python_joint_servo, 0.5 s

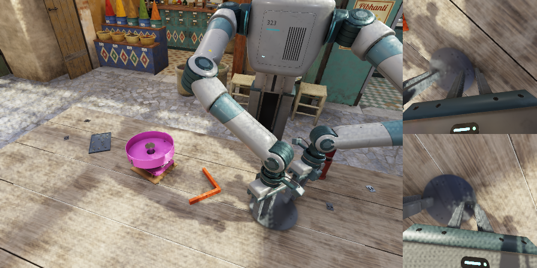R joints 78 2 -112 70 -94 65 22, 622 51 28, 0 0 -100, 75 -66 0, 33. L joints 64 41 -99 115 -130 64 -49, 518 142 24, 19 -17 -97, -73 64 -25, 32. Torso joints 777. Base. Camera 1129 0 698, -77 -26 -59, -33 94 2
right.servo_j([1.365, 0.041, -1.952, 1.222, -1.643, 1.137, 0.384])
right.gripper.move(0.033)
left.servo_j([1.109, 0.713, -1.724, 2.004, -2.272, 1.124, -0.847])
left.gripper.move(0.032)
torso.move(0.777)
base.move(0.000, 0.000, 0.000)

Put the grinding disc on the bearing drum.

right.servo_j([1.360, 0.037, -1.954, 1.213, -1.645, 1.134, 0.380])
left.servo_j([1.098, 0.708, -1.727, 1.991, -2.282, 1.116, -0.849])
